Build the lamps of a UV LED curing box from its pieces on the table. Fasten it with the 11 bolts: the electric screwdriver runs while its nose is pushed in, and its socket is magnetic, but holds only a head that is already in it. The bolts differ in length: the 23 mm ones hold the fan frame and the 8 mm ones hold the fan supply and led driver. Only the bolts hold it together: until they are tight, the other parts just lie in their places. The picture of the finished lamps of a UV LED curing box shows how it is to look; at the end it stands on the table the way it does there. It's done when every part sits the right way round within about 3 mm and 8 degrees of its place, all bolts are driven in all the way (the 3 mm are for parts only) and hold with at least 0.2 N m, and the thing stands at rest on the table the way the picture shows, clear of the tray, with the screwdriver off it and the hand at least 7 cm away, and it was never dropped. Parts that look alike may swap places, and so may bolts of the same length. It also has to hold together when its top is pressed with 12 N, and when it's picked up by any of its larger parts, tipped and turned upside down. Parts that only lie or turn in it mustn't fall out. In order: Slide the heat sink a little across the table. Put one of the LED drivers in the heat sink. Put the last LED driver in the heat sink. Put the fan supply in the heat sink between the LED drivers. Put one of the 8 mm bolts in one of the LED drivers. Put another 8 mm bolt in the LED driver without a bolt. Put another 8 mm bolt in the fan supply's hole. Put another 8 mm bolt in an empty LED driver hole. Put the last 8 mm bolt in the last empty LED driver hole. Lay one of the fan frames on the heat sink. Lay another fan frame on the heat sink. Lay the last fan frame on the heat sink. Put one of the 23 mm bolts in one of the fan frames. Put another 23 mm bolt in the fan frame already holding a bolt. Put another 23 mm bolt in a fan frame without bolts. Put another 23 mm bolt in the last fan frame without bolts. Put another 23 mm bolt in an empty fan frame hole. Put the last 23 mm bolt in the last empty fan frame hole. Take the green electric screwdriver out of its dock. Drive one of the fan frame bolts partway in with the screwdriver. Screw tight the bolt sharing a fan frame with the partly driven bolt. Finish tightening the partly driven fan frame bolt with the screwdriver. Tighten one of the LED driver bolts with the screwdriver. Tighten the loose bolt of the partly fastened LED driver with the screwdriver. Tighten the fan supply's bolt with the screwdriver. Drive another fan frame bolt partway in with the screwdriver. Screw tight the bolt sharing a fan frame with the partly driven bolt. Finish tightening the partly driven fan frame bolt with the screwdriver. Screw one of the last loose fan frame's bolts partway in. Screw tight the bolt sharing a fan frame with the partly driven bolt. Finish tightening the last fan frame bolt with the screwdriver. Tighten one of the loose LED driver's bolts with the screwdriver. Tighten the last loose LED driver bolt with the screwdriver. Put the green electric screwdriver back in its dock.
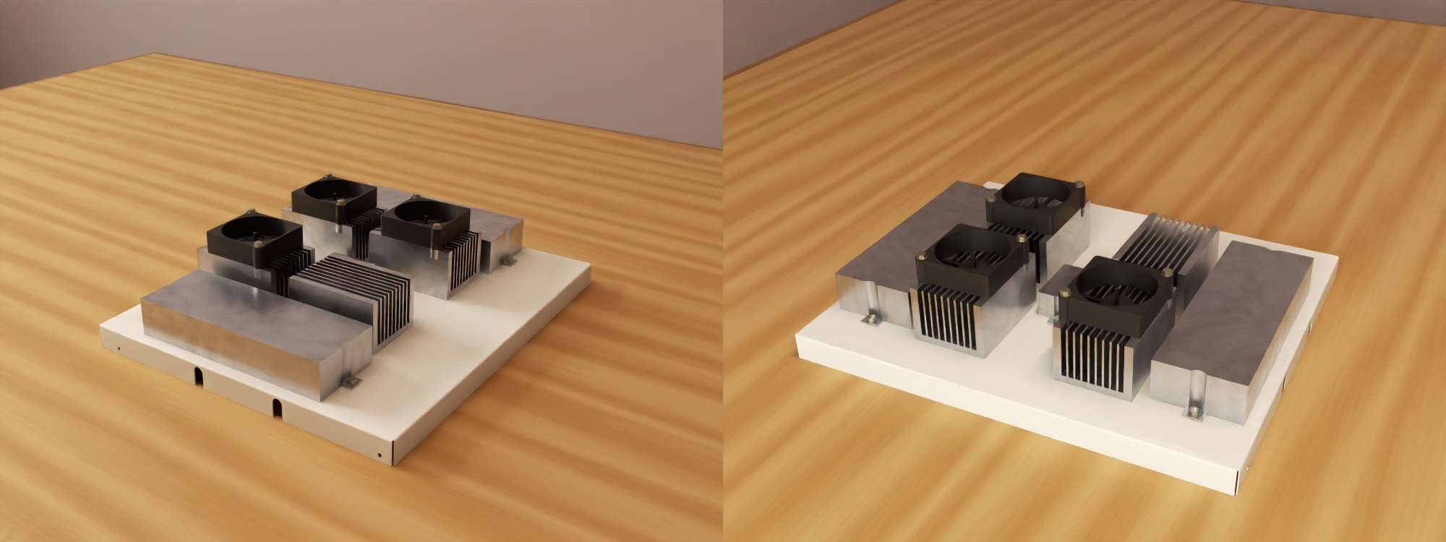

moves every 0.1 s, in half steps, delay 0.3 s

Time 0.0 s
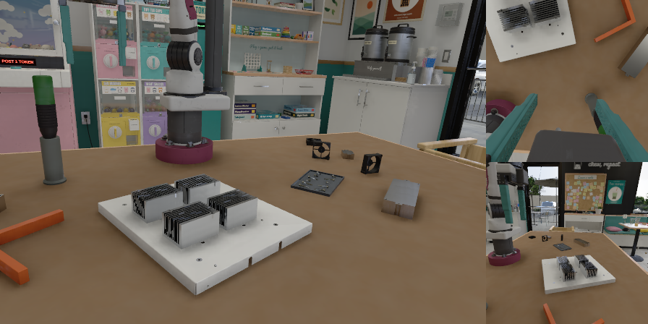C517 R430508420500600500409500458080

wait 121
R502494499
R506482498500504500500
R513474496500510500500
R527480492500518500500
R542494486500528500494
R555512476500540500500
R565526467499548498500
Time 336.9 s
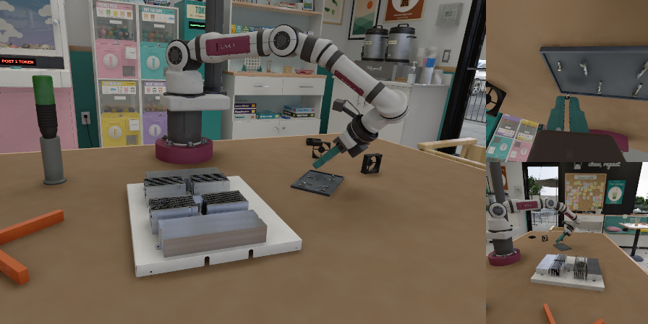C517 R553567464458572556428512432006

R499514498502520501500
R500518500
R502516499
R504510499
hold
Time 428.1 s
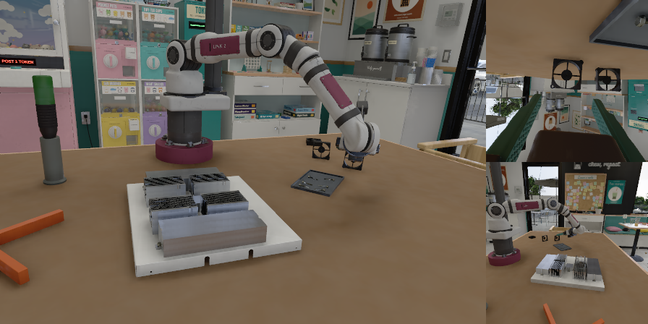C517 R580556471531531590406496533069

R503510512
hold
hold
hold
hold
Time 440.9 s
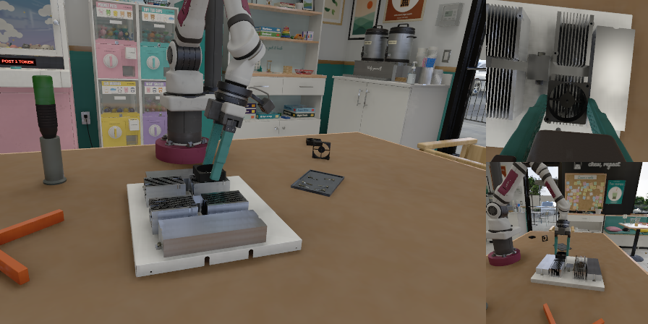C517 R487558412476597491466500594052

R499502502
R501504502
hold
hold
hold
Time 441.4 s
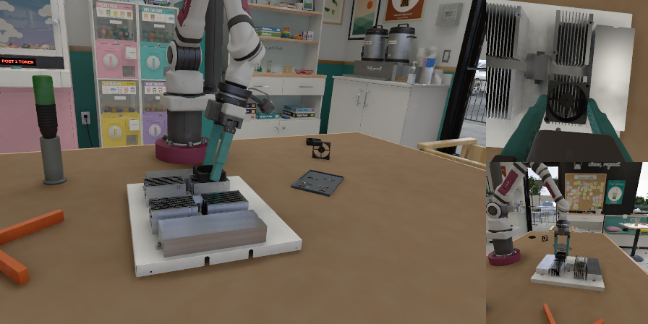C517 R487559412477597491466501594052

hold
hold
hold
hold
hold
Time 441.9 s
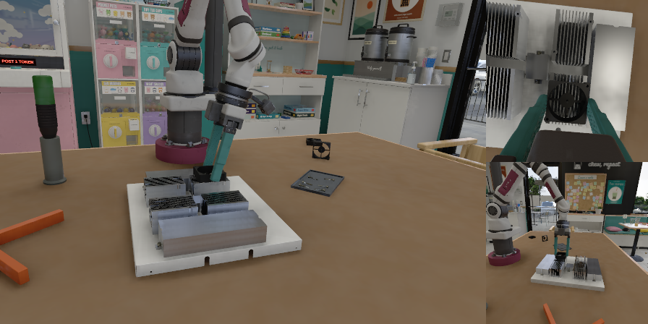C517 R487559412476597491466501594052

hold
hold
hold
hold
hold
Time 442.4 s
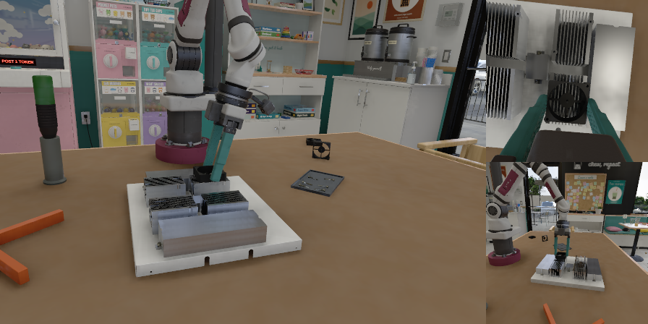C517 R487559412476597491466501594052

hold
hold
hold
hold
hold
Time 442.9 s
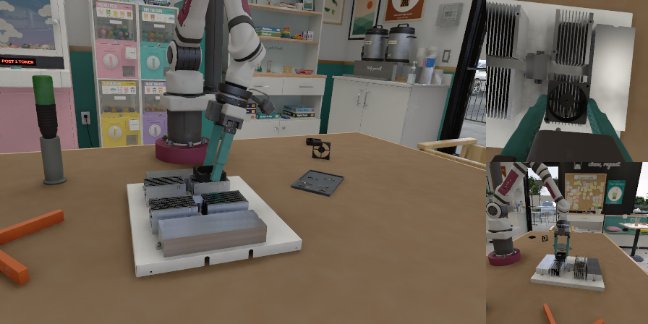C517 R487559412476597491466501594052

hold
hold
hold
hold
hold
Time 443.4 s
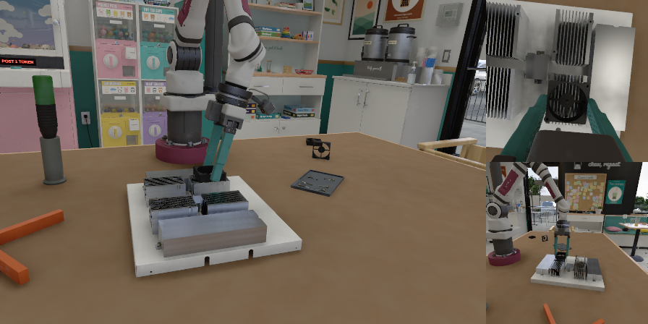C517 R487559412476597491466501594052

hold
hold
R500498500
R500496500
R500494500
R500494500
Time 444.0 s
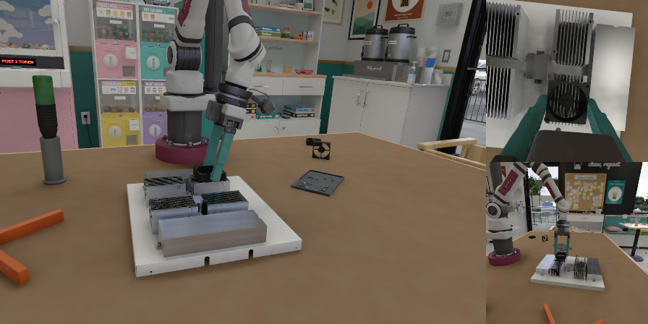C517 R487559412476597491466501594052

R500494500
hold
hold
R501502498
R501506498
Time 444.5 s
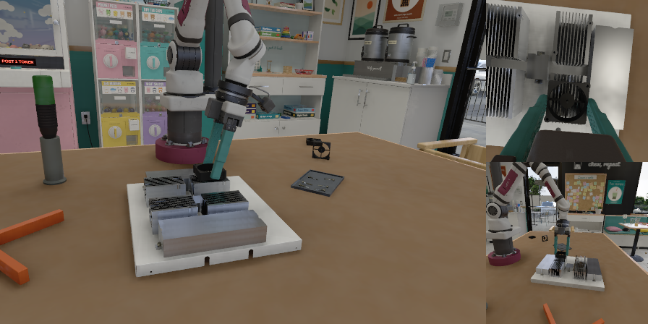C517 R487558412477597491466501594052

R500506500
R498504501
hold
R500502500
R500502500
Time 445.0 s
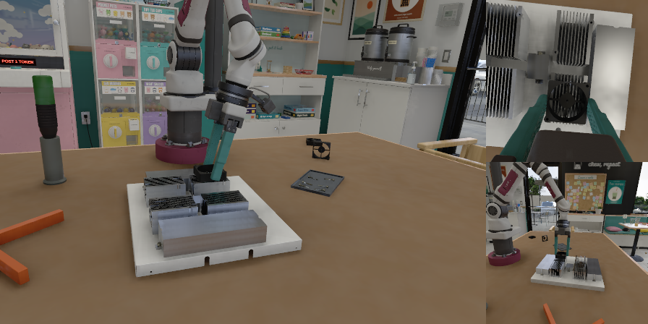C517 R488558412476597491466500594052

R499504498
hold
hold
hold
hold
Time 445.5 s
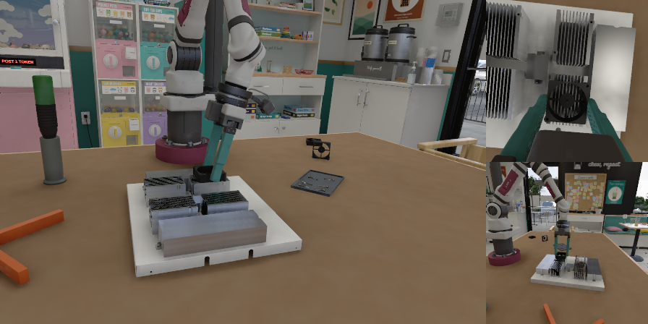C517 R487559412476597491466501594052

hold
hold
hold
hold
hold
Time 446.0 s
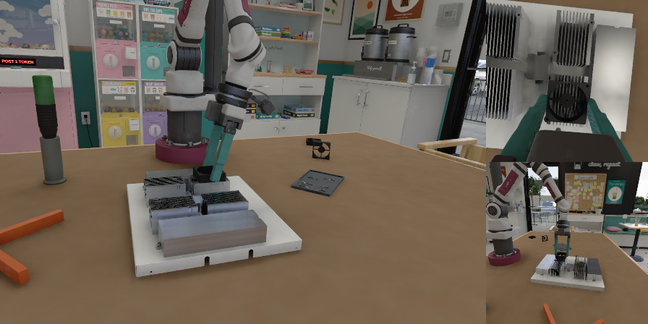C517 R487559412476597491466501594052

hold
hold
hold
hold
hold
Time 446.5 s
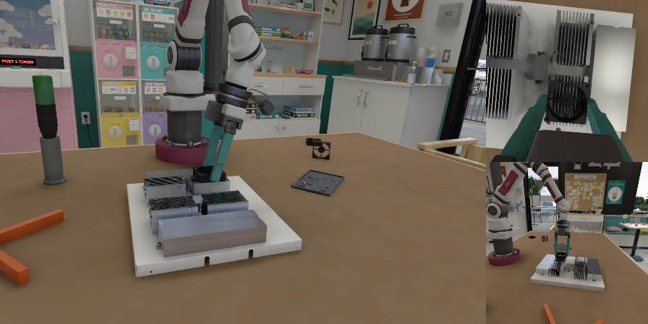C517 R487559412476597491466501594052

hold
hold
hold
hold
hold
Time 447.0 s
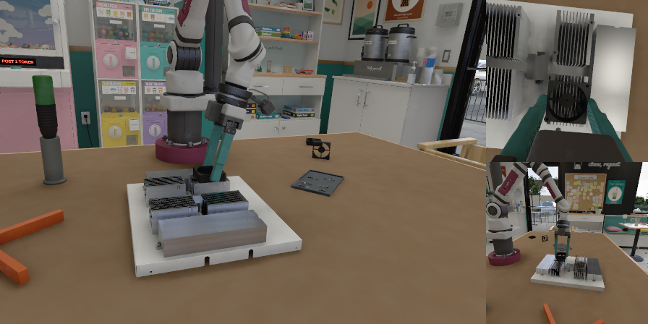C517 R487559412476597491466501594052

hold
hold
hold
hold
hold
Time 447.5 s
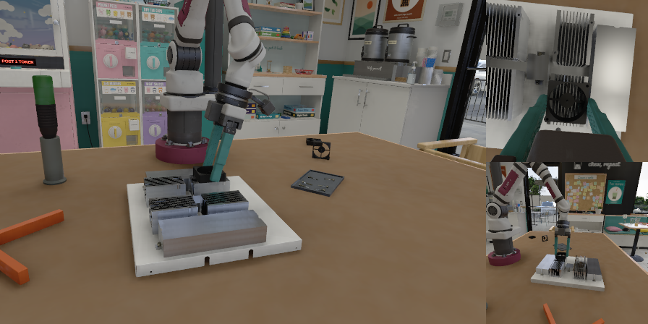C517 R487559412476597491466501594052

hold
hold
hold
hold
hold
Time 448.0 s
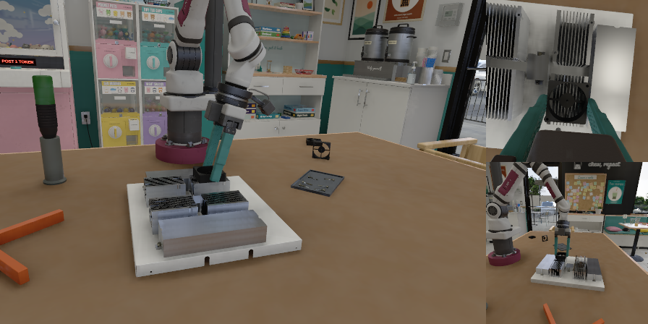C517 R487559412476597491466501594052

hold
hold
hold
hold
hold
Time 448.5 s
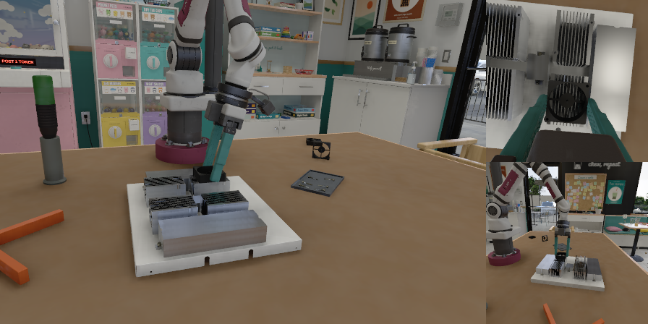C517 R487559412476597491466501594052

hold
hold
hold
hold
hold
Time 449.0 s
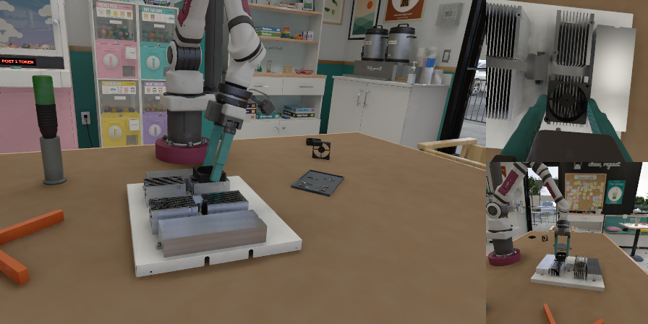C517 R487559412476597491466501594052

hold
hold
hold
hold
hold
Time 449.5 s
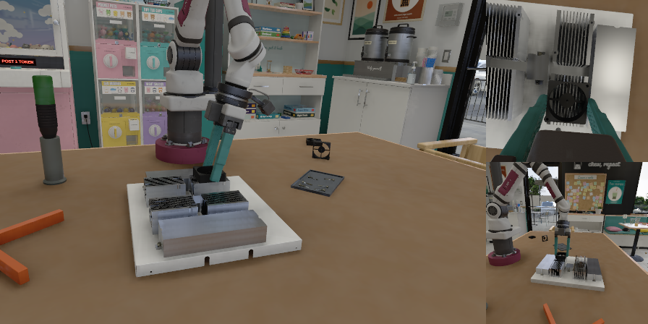C517 R487559412476597491466501594052

hold
hold
hold
hold
hold
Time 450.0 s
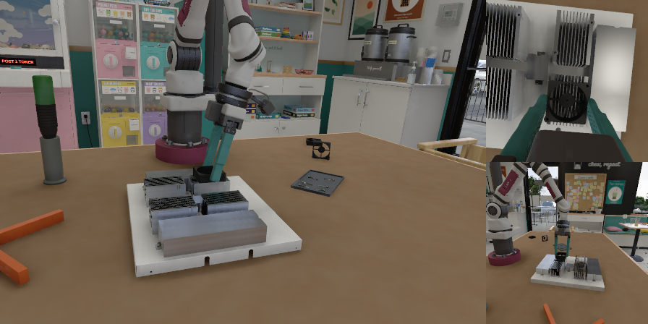C517 R487559412476597491466501594052

hold
hold
hold
hold
hold
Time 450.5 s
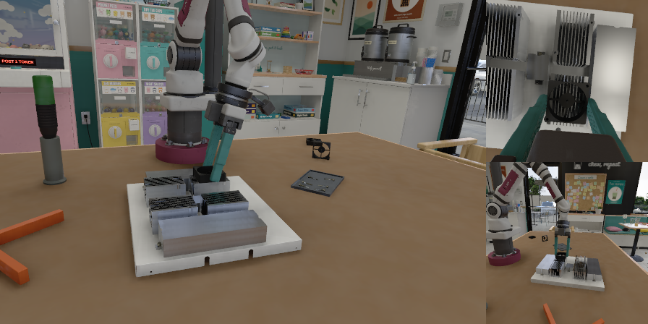C517 R487559412476597491466501594052

hold
hold
hold
hold
hold
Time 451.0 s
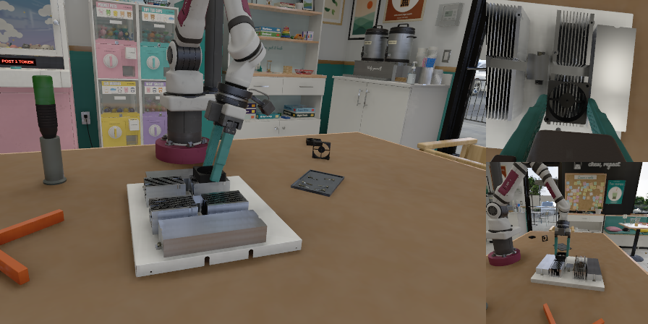C517 R487559412476597491466501594052

hold
R500502500500500500514
R500502500500500500508
hold
hold
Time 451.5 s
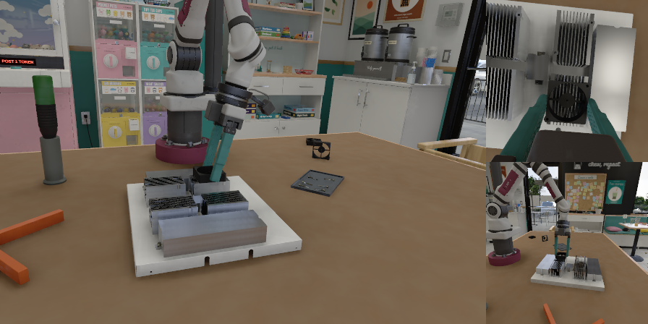C517 R487559412476597491466501594052

hold
hold
R500490500
R502474501
R509460504501500498500
R521454507505496495500
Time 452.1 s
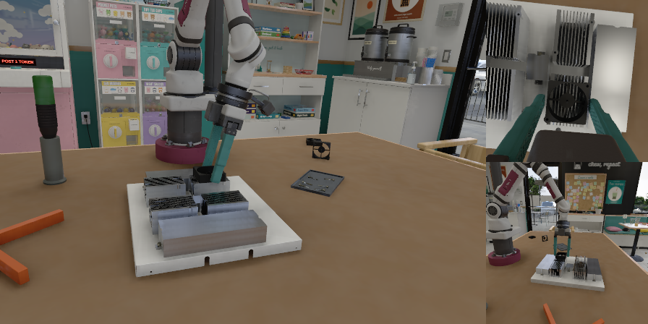C517 R487559412476597491466501594060

R538456510511492488509
R563462515520486482500
R581472522526480474500
R595480527530476468500
R597488535532476468500
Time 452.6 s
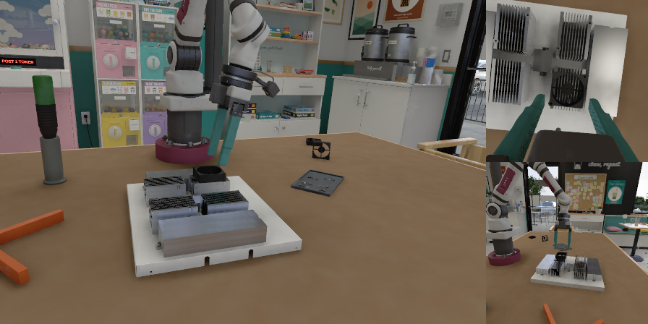C517 R492550413481598493463499593060

R594496544532476468500
R592500551532476468500
R591504557532476466500
R588504562532476466500
R584504568534476467500
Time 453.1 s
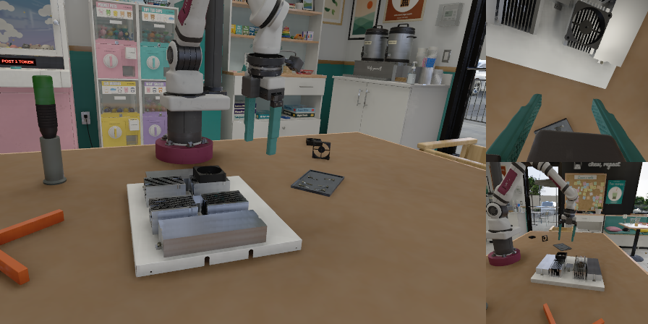C517 R514544421503599517444488582069

R579504571534476467500
R577506574532478468500
R571508580532480468500
R563508588533480470500
R554510593533482470500
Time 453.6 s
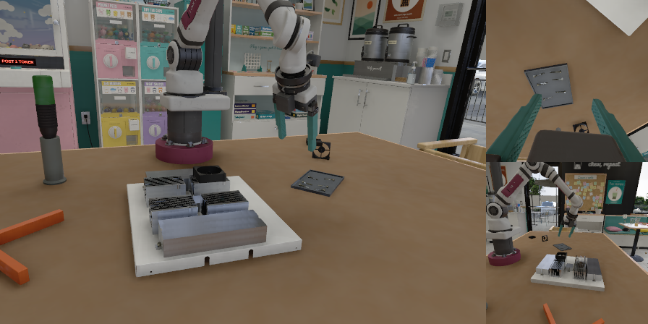C517 R537545439523584549422486561069

R548514594533482470500
R544518596534484472500
R540516597532486474500
R534518598532486474500
R529522594531488477500
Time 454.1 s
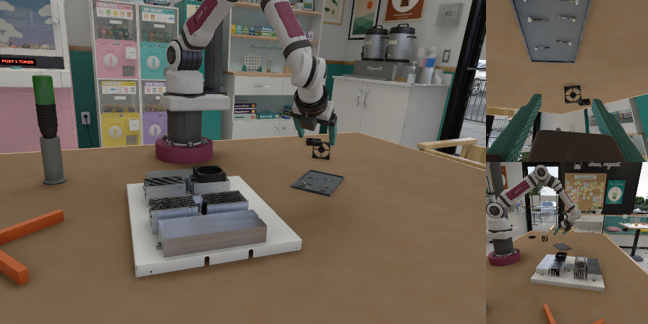C517 R552547462531560574410493543069

R522524585527490480500
R517524574523492485500
R514524563516496489500
R512526549509498493500
R509522537
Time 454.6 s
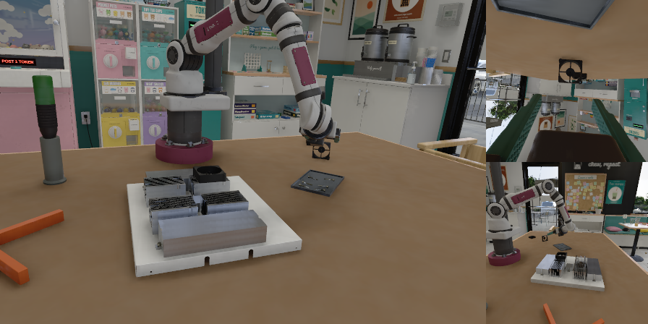C517 R559552483531535589405501532069

R507516525502500499500
R506510513
hold
hold
hold
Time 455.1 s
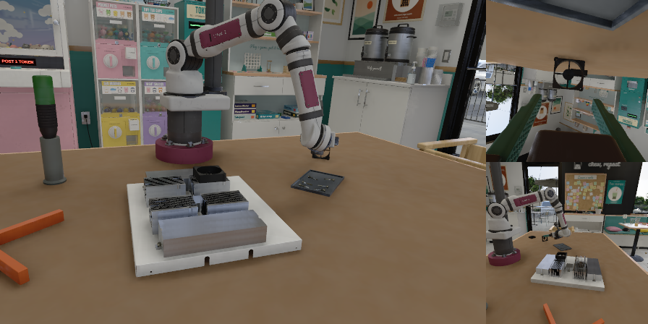C517 R562557495530526592405504530069

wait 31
R501500502
R502502508
R503506518
R506516527
R510528535
R514532535
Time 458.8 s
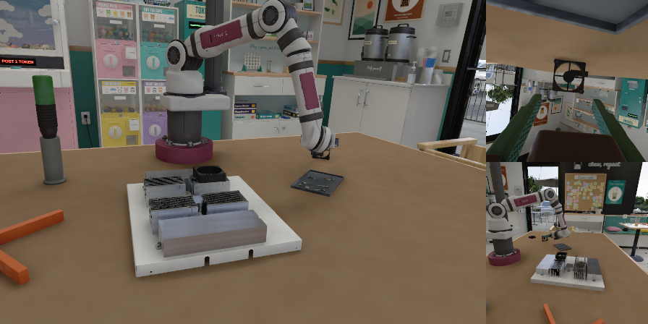C517 R563558496530526592405503530069

R513528532
R509520524
R506512519
R503508512
R500506506
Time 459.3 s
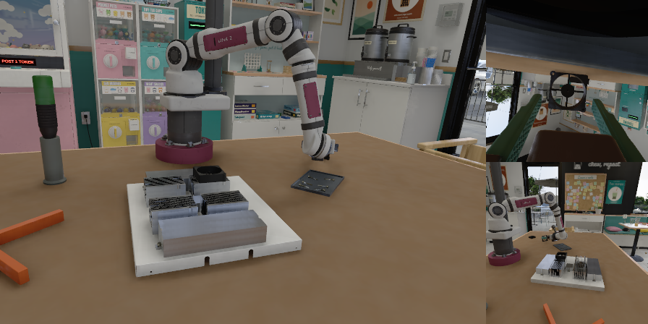C517 R565564504530526592405503530069

R501504502
R501502502
hold
hold
R500500500500502500460
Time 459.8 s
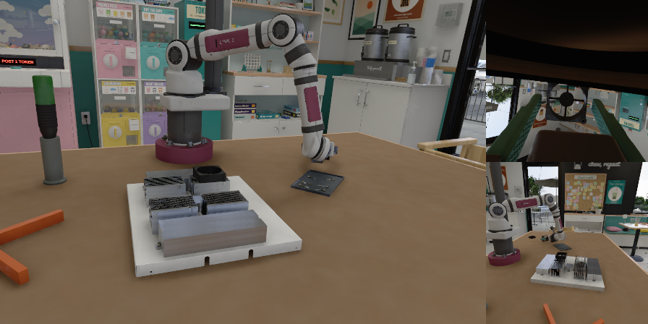C517 R566566507530526592405503530069

R500500500500502500460
R500500500500500500460
R500500500500500500490
R500500500500500500490
R500500500500500500490
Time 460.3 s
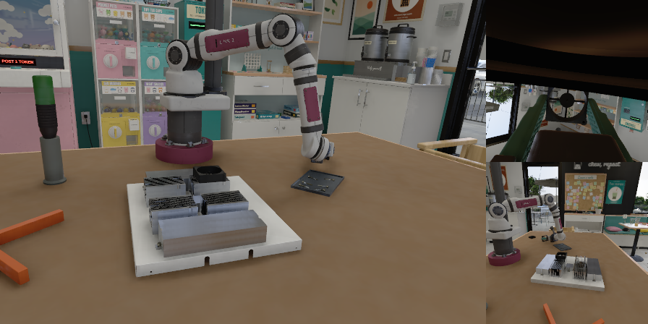C517 R566566507531526592405503531052

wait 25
R500490500
R500474500
R498460492498500499500
R498450478493502496500
R493446452483502492500
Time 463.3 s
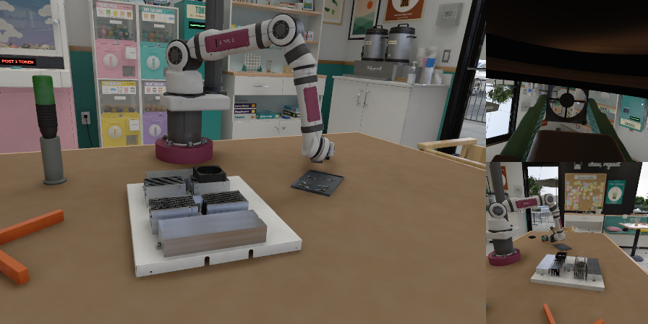C517 R566566507531526592405503531052

R487448427476504488500
R482454407470504488500
R477458398465504487500
R474464395463504488500
R472470394463502488500
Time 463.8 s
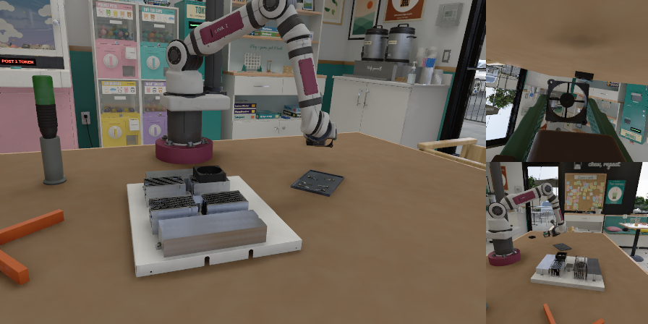C517 R564552495536536586407514533052

R468478395464502490500
R461482395462500490500
R458484396460500493500
R456486398461500495500
R452488397462498496500
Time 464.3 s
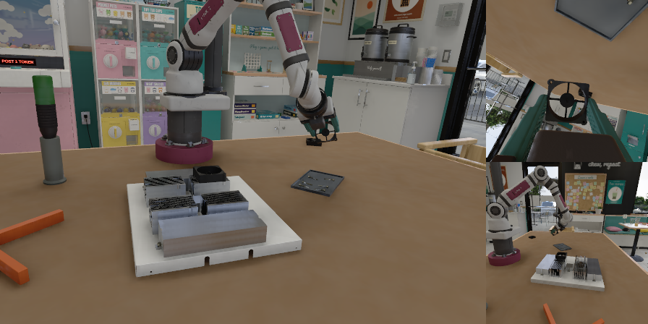C517 R557545471543555572410532529052

R444492398462496496500
R438492399460496499500
R436490402461496501500
R434492407462496505500
R433498411462494507500
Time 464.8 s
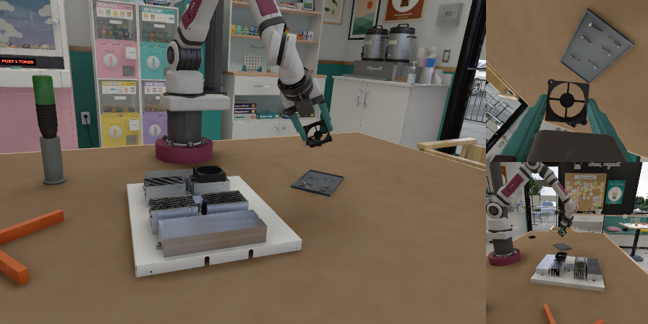C517 R545542445547573550412545516052

R429502412462494507500
R423500412465494508500
R415498414466494512500
R409500416465492514500
R408502420465492516500
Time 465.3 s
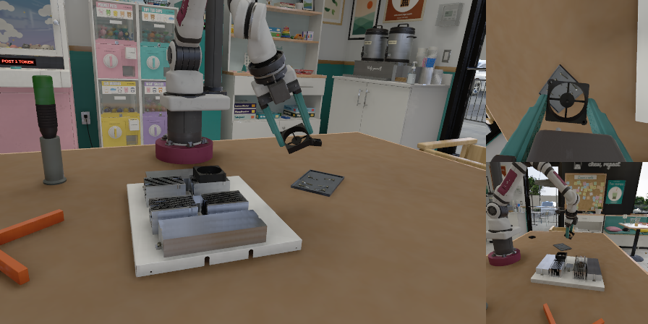C517 R528540422543586526411546497052

R407504423468492518500
R406510425468492520500
R403518430471492521500
R403524436471494523500
R401526439474494524500
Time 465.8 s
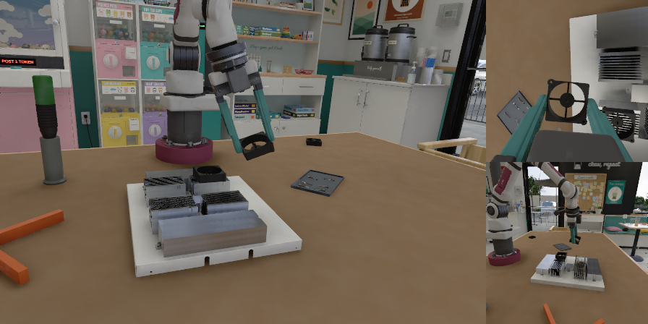C517 R505540401533594502408533479052

R407528445477494523500
R422532454481494522500
R443538467487496518500
R467542480491498511500
R485540490495500505500
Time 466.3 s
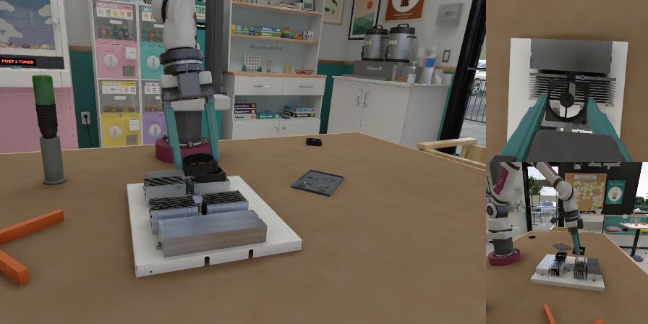C517 R480546385517597482406510468052

R495530497
R500518500
hold
hold
hold
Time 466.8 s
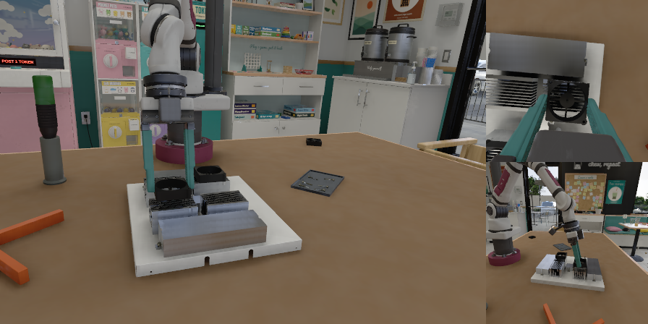C517 R472555380509597476406500466052

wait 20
R502504501
R504506501
R504506501
R502504499500498500500
R500504500
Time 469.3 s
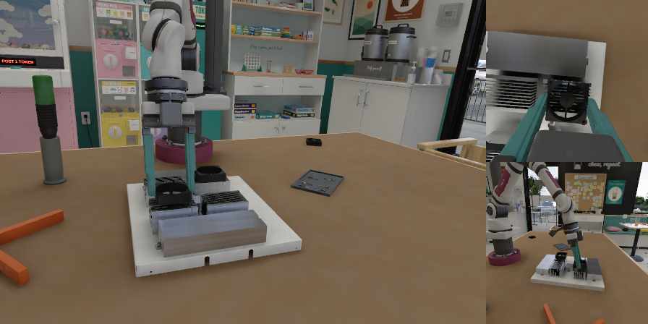C517 R473557380508597476406500466052

R498504501
R498504501
R500504500
R500504500
hold
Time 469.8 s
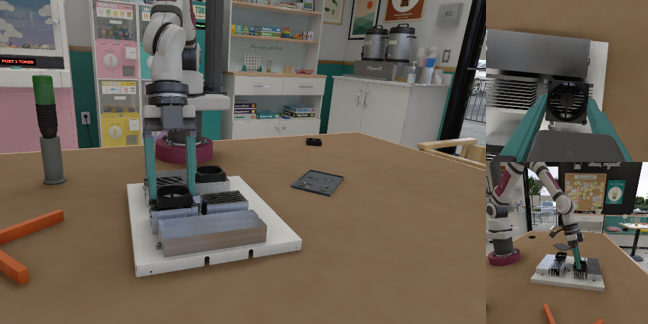C517 R473558380509597476406500466052

R500502500
R500504500
hold
R500502500
hold
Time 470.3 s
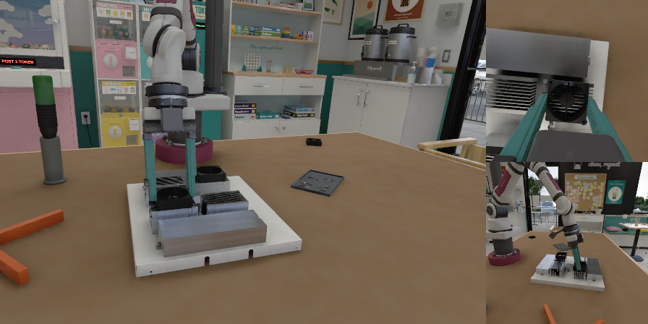C517 R473559380509597476406500466052

hold
hold
hold
hold
hold
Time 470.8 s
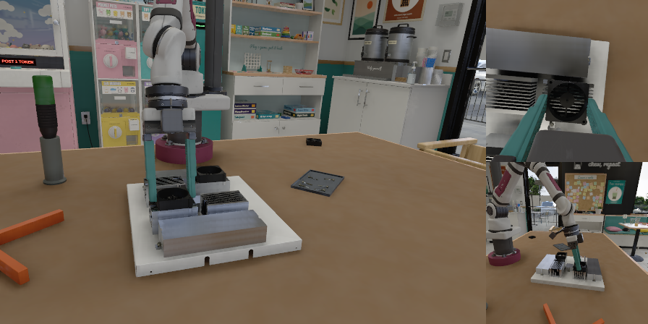C517 R473559380509597476406500466052

hold
hold
hold
hold
hold
